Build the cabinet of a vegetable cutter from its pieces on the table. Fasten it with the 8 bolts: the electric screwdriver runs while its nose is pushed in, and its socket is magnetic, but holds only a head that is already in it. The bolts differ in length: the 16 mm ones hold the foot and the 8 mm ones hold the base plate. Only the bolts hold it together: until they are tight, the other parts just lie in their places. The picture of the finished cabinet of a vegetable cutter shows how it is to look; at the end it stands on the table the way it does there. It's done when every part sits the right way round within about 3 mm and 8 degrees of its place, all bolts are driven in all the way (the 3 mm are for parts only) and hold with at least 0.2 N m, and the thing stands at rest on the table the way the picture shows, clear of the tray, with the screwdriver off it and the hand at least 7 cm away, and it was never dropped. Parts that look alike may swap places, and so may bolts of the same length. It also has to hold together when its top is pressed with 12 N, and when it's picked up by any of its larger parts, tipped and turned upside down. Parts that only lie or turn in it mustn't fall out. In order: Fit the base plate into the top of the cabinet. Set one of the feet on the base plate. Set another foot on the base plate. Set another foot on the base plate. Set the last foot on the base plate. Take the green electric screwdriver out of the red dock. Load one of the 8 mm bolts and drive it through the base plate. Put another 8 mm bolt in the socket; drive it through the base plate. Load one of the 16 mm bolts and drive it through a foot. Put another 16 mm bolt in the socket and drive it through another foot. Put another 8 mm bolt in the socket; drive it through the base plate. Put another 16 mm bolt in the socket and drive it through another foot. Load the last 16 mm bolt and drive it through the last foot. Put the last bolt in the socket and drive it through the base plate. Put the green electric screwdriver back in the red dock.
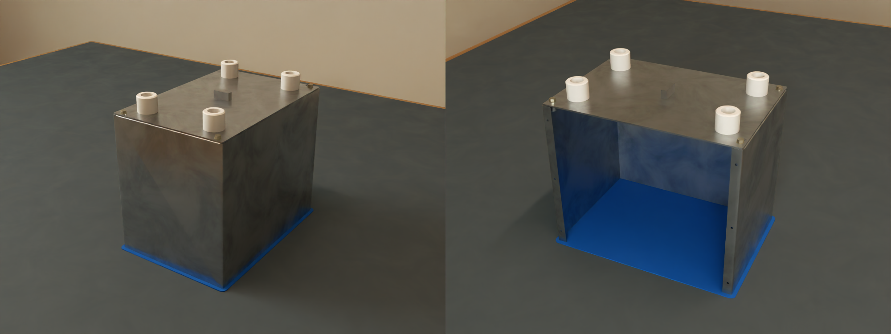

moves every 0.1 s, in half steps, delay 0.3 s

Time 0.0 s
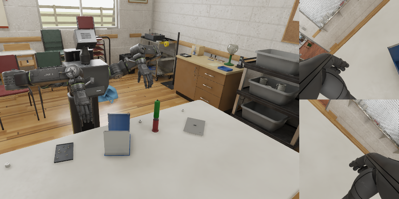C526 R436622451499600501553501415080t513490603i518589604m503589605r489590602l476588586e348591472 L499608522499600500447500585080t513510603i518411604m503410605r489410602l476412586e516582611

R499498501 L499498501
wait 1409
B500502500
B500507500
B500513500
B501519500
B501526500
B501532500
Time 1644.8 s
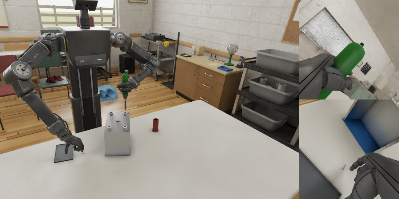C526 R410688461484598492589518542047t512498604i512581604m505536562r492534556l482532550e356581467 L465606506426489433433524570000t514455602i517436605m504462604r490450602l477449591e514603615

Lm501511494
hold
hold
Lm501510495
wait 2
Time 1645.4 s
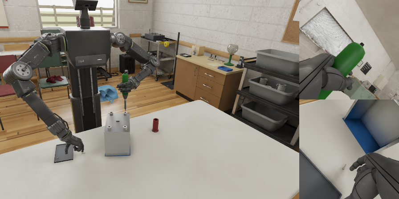C526 R410689461484598492589518542047t512498604i512581604m505536562r492534556l482532550e356581467 L465606506426489433433524570000t513455602i517436605m504462604r490450602l476449591e514603616

hold
Lm501511494l501501500
hold
hold
Lm501510495
hold
hold
Lm501511494
hold
hold
Lm501510495
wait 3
Lm501511494
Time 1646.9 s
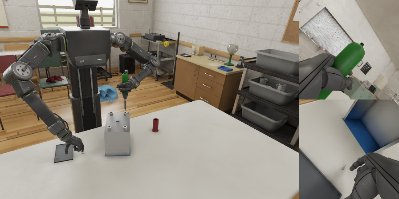C526 R410689461484598492589518542047t512498604i512581604m505536562r492534556l482532550e356581467 L465606506426489433433524570000t513455602i517436605m504462604r490450602l476449591e514603616

hold
Lm501510495
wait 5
L499500501
L499502501
L499506501
L499510501
L499514501
L499514501
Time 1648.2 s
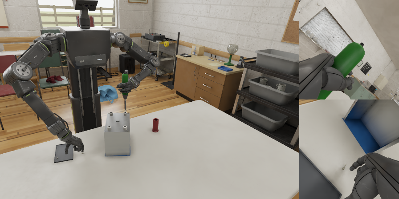C526 R410689461484598492589518542047t512498604i512581604m505536562r492534556l482532550e356581467 L465606506426489433433524570000t513455602i517436605m504462604r490450602l476449591e514603615

L499512501
L499508501
L499504501
hold
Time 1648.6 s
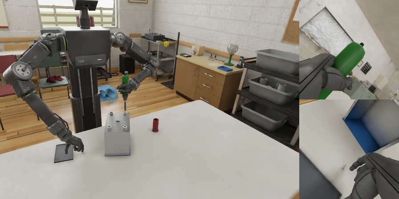C526 R410689461484598492589518542047t512498604i512581604m505536562r492534556l482532550e356581467 L465608506426489433433524570000t513455602i517436605m504462604r490450602l476449591e513604615

L500500503
hold
hold
hold
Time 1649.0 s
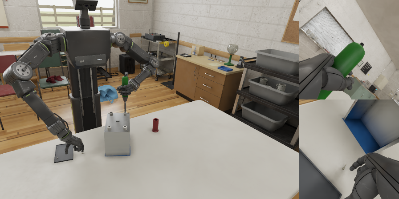C526 R410689461484598492589518542047t512498604i512581604m505536562r492534556l482532550e356581467 L465609506426489433433524570000t513455602i517436605m504462604r490450602l476449591e513604615

hold
L497498503
hold
hold
hold
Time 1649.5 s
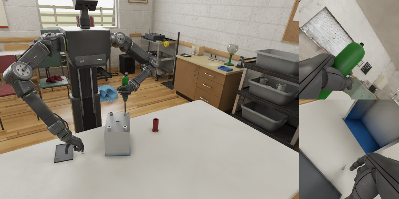C526 R410689461484598492589518542047t512498604i512581604m505536562r492534556l482532550e356581467 L465610506426489433433524570000t513455602i517436605m504462604r490450602l476449591e513604615

hold
Ll501501500
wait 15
L499500501
L499502501
L500506503
L500508503
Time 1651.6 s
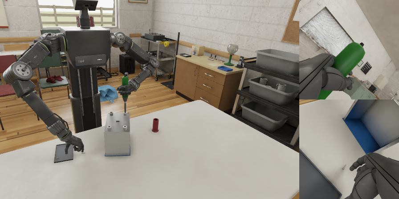C526 R410689461484598492589518542047t512498604i512581604m505536562r492534556l482532550e356581467 L465610506426489433433524570000t513455602i517436605m504462604r490450602l477449591e513604615

L500510503
L500510503
L499508501
L499510501
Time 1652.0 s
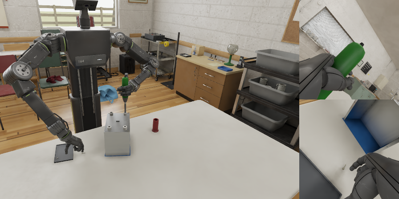C526 R410689461484598492589518542047t512498604i512581604m505536562r492534556l482532550e356581467 L465611506426489433433524570000t513455602i517436605m504462604r490450602l477449591e513604615

hold
L500508503
hold
Ll500501500
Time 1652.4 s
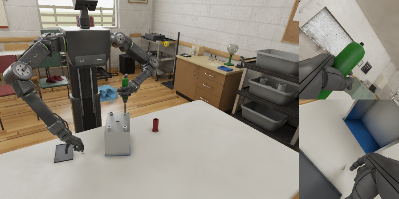C526 R410689461484598492589518542047t512498604i512581604m505536562r492534556l482532550e356581467 L465612506426490433433525570000t514455602i517436605m504462604r490450602l477449591e513605615

hold
L500504503
hold
hold
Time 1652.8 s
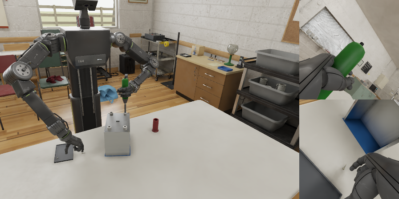C526 R410689461484598492589518542047t512498604i512581604m505536562r492534556l482532550e357581467 L465613506426490433433525570000t514455602i517436605m504462604r490450602l477449591e513605615

hold
L500504503
L501506501
hold
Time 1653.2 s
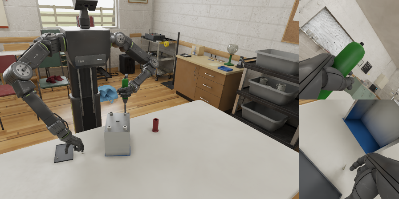C526 R410689461484598492589518542047t512498604i512581604m505536562r492534556l482532550e357581467 L465613506426490433433525570000t514455602i517436605m504462604r490450602l476449591e513605615

hold
hold
hold
R500498503500498500500
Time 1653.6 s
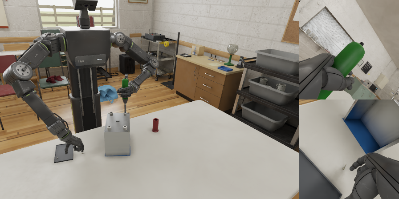C526 R410689461484598492589518542047t512498604i512581604m505536562r492534556l482532550e357581467 L465613506426490433433525570000t514455602i517436605m504462604r490450602l476449591e513605614

L499504501
hold
L500506503
hold
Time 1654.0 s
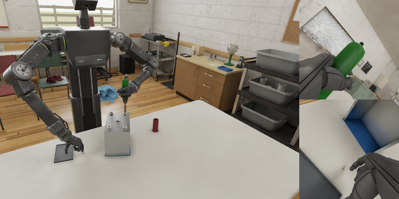C526 R410689461484598492589518543047t512498604i512581604m505536562r492534556l482532550e357581467 L465613506426490433433524570000t514455602i517436605m504462604r490450602l476449591e513605614

hold
hold
L499504501
hold
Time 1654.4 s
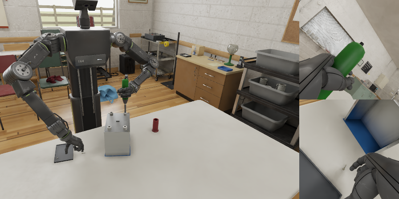C526 R410689461484598492588518543047t512498604i512581604m505536562r492534556l482532550e356581467 L465613506426490433433525570000t514455602i517436605m504462604r490450602l476449591e513605614

hold
L500504503
hold
hold
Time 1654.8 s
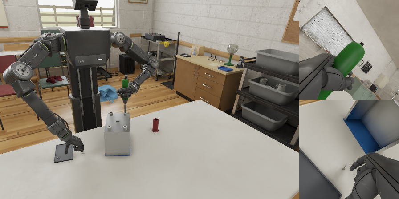C526 R410689461484598492588518543047t512498604i512581604m505536562r492534556l482532550e356581467 L465614506426490433433525570000t514455602i517436605m504462604r490450602l476449591e513605614

hold
L499504504
hold
hold
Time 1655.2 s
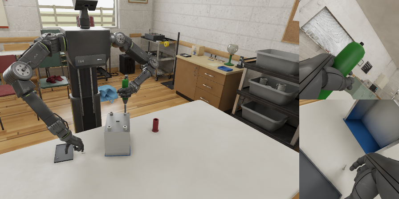C526 R410689461484598492588518543047t512498604i512581604m505536562r492534556l482532550e356581467 L465614506426490433433524570000t514455602i517436605m504462604r490450602l476449591e513605614

L500504503
hold
hold
L499504501t499474485
